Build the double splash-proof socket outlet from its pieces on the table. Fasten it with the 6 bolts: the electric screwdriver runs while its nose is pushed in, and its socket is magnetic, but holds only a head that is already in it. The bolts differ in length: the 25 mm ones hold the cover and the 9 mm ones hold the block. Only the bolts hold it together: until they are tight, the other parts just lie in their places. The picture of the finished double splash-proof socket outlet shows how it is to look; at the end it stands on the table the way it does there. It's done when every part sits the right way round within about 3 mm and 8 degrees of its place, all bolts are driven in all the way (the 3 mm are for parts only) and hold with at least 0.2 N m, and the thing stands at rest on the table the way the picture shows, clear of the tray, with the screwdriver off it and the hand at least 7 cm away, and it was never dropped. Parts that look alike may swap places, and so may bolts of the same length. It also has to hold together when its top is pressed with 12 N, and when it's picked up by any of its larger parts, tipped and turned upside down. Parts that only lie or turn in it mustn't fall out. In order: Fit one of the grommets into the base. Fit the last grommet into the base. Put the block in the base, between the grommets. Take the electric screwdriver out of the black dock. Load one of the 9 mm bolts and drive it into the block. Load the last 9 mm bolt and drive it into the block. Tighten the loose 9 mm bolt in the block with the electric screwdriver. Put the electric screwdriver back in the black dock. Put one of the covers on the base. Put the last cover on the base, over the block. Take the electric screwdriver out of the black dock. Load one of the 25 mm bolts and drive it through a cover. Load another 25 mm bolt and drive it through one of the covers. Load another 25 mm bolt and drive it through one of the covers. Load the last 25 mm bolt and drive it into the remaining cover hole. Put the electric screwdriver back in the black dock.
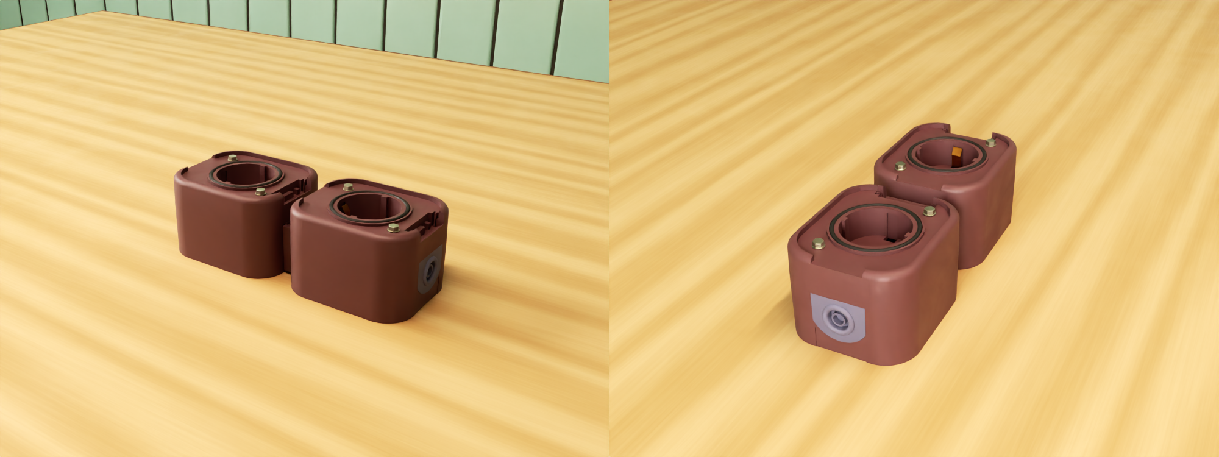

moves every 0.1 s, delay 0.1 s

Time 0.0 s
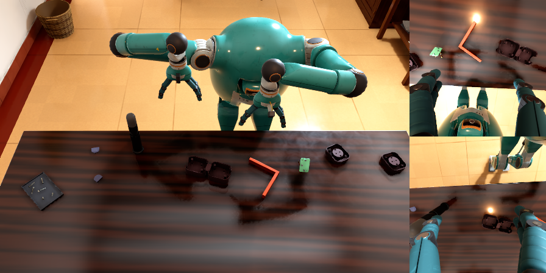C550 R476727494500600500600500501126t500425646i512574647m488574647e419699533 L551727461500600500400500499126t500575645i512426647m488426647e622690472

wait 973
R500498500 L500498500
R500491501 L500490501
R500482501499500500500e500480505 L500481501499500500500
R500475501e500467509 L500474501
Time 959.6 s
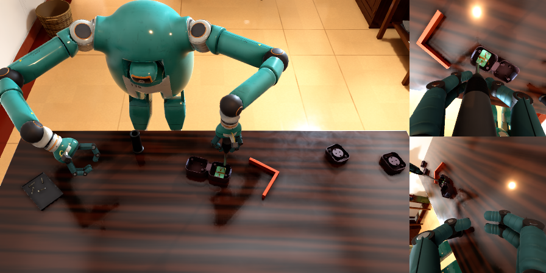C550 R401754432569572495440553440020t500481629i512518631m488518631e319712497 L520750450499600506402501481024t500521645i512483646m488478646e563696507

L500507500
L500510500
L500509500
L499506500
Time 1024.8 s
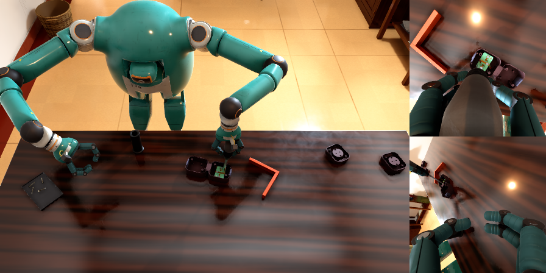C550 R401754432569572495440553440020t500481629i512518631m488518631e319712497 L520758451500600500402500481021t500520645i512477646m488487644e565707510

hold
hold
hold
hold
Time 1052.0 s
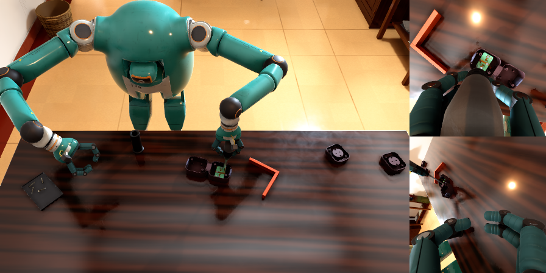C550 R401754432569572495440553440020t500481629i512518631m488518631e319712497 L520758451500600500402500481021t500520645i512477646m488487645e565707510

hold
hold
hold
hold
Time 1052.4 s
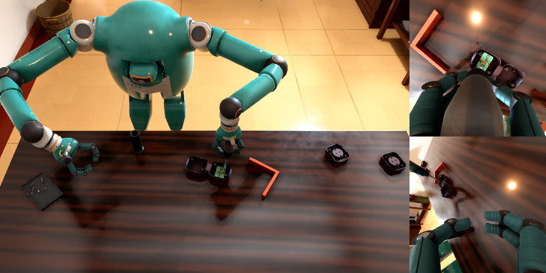C550 R401754432569572495440553440020t500481629i512518631m488518631e319712497 L520758451500600500402500481021t500520645i512477646m488487645e565707510

hold
hold
hold
hold
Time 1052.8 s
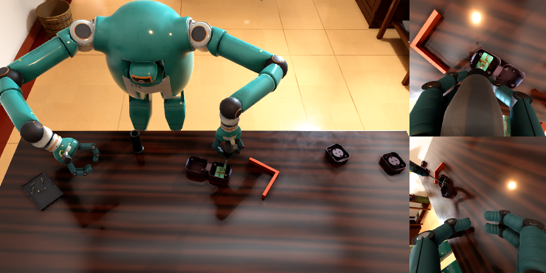C550 R401754432569572495440553440020t500481629i512518631m488518631e319712497 L520758451500600500402500481021t500520645i512477646m488487645e565707510

hold
hold
hold
hold
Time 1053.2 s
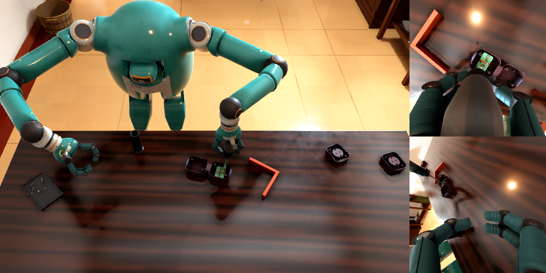C550 R401754432569572495440553440020t500481629i512518631m488518631e319712497 L520758451500600500402500481021t500520645i512477646m488487645e565707510

hold
hold
hold
hold
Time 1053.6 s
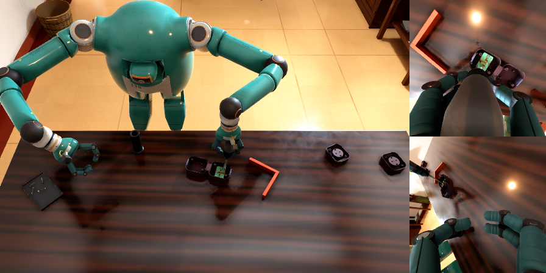C550 R401754432569572495440553440020t500481629i512518631m488518631e319712497 L520758451500600500402500481021t500520645i512477646m488487645e565707510

hold
hold
hold
hold
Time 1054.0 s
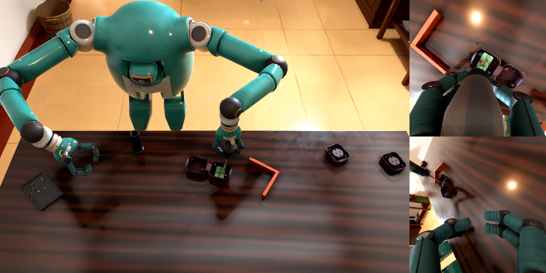C550 R401754432569572495440553440020t500481629i512518631m488518631e319712497 L520758451500600500402500481021t500520645i512477646m488487645e565707510

hold
hold
hold
hold
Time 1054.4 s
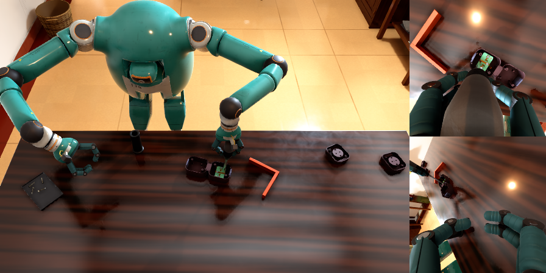C550 R401754432569572495440553440020t500481629i512518631m488518631e319712497 L520758451500600500402500481021t500520645i512477646m488487645e565707510

hold
hold
hold
hold
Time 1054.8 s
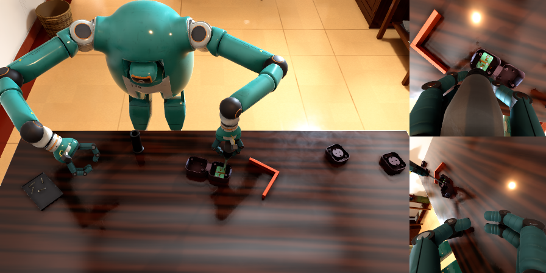C550 R401754432569572495440553440020t500481629i512518631m488518631e319712497 L520758451500600500402500481021t500520645i512477646m488487645e565707510

hold
hold
hold
hold
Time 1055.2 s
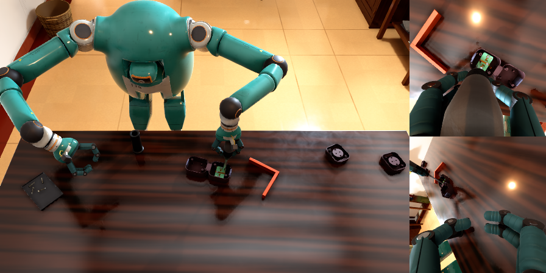C550 R401754432569572495440553440020t500481629i512518631m488518631e319712497 L520758451500600500402500481021t500520645i512477646m488487645e565707510

L500502501499500500500
L500502502498500499500
L500501504497500499500
L499501504497500499500
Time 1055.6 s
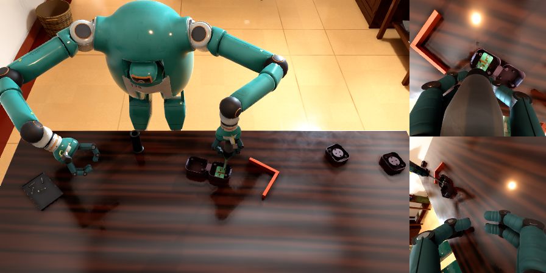C550 R401754432569572495440553440020t500481629i512518631m488518631e319712497 L520758451501600499402500481021t500520645i512477646m488487645e566706510

L499501504497500498500
L498501505496500498500
L498502505496500498500
L499502504497500498500
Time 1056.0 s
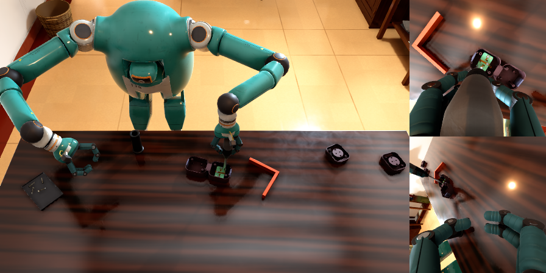C550 R401754432569572495440553440020t500481629i512518631m488518631e319712497 L520758453503600493402501481021t500520645i512477646m488487645e567705513

L499501503498500499500
hold
L500501501499500500500
hold
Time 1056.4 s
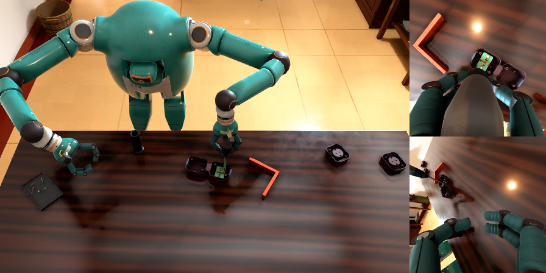C550 R401754432569572495440553440020t500481629i512518631m488518631e319712497 L519758454504599490402502481021t500520645i512477646m488487645e568705514

hold
hold
hold
hold
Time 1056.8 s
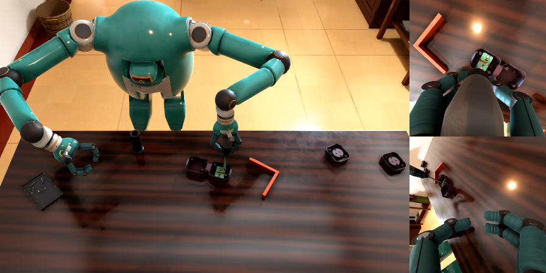C550 R401754432569572495440553440020t500481629i512518631m488518631e319712497 L519758454504599489402502481021t500520645i512477646m488487645e568704515

hold
hold
hold
hold
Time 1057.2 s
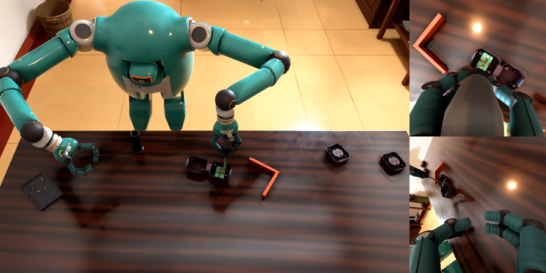C550 R401754432569572495440553440020t500481629i512518631m488518631e319712497 L519758454504599489402502481021t500520645i512477646m488487645e568704515

hold
hold
hold
hold
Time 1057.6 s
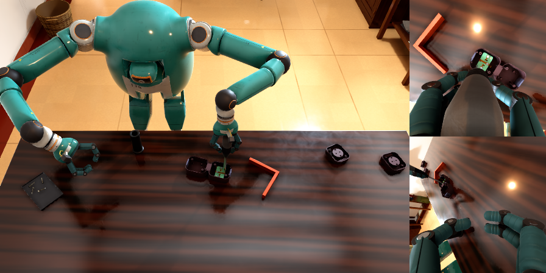C550 R401754432569572495440553440020t500481629i512518631m488518631e319712497 L519758454504599489402502481021t500520645i512477646m488487645e568704515

hold
hold
hold
hold
